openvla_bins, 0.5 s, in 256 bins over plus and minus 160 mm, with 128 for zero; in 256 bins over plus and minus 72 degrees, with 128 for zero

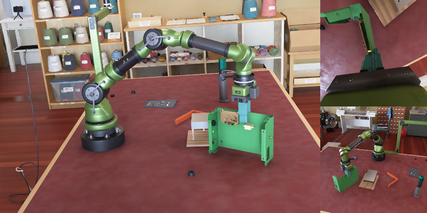R 284 39 1433, 9 93 35, 56 -33 76, 6. Camera 680, -8 -94 -34

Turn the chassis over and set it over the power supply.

106 67 126 164 117 117 0
